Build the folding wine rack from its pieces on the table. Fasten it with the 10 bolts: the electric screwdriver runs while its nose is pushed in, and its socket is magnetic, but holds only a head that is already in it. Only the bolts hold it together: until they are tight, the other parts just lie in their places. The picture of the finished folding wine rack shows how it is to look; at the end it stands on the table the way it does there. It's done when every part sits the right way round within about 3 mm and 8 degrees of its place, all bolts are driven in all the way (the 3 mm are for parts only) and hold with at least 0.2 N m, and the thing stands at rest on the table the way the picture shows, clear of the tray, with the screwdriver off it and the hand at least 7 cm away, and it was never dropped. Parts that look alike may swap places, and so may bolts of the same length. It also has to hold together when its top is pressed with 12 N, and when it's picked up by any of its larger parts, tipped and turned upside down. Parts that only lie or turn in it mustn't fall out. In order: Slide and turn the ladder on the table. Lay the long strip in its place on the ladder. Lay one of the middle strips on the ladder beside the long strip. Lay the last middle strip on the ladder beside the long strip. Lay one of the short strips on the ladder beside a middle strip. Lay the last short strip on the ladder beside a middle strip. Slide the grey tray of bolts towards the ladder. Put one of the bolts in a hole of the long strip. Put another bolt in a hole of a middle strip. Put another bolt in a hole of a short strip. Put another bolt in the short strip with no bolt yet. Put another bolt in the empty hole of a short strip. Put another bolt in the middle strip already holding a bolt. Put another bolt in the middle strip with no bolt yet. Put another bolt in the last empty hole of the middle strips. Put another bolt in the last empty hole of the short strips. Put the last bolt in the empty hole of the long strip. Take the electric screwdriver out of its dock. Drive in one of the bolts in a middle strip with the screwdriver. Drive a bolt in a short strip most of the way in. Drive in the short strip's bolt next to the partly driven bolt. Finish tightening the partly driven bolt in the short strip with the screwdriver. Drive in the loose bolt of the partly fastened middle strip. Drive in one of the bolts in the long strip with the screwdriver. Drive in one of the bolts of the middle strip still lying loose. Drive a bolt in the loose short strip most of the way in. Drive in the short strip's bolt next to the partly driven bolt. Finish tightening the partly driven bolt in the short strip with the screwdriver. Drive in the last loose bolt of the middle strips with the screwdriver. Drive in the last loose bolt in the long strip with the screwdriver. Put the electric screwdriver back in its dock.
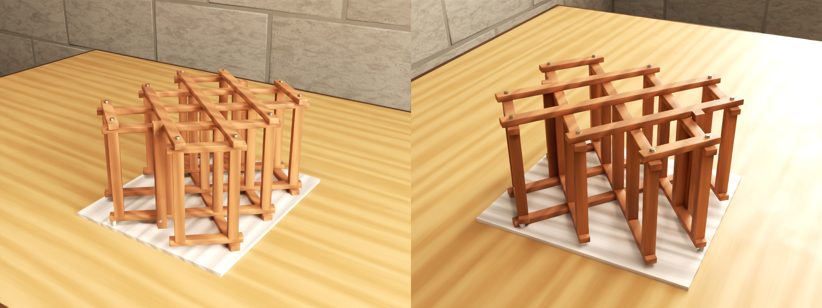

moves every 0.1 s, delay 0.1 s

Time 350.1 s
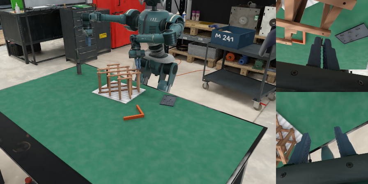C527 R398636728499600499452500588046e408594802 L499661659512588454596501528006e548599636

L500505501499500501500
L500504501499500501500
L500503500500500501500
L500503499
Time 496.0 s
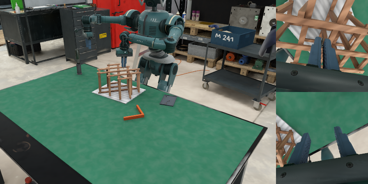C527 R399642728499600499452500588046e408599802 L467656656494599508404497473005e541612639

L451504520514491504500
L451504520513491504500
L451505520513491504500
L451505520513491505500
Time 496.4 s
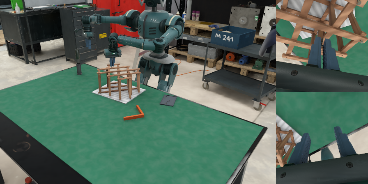C527 R399642728499600499452500588046e408599802 L446657665487595528408500460005e525615649

L457505518511492505500
L466505513508494504500
L477505508505496503500
L489506503502498502500
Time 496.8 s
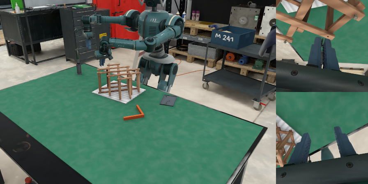C527 R398642728499600499452500588046e408599802 L430659672479589541413502451005e515616658

L497505499
L500503498500500501500
hold
L500501500
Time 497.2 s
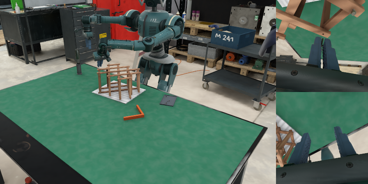C527 R399642728499600499452500588046e408599802 L427661673477588542413501450005e514617660

hold
L500500500
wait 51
L500501500501500499500
L500501500501500498500
L499502500502500497500
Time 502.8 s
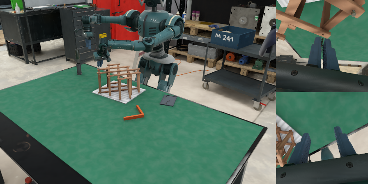C527 R399642728499600499452500588046e408599802 L427662673477588542413502450005e513617660

L499503500503500495500
L500504500502500495500
L501503500501500497500
L501503500
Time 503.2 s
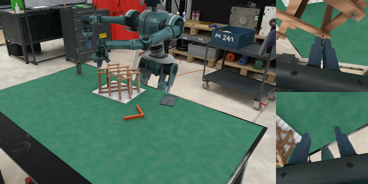C527 R398642728499600499452500588046e408599802 L427663673483587546414509450005e509614665

hold
L499502500
hold
L500502500
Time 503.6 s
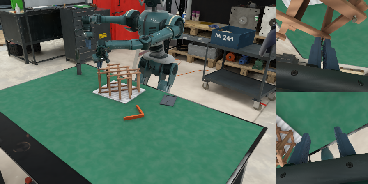C527 R399642728499600499452500588046e408599802 L427664673484587546414510450005e509614666

hold
L500503500
L500503500
L500503500
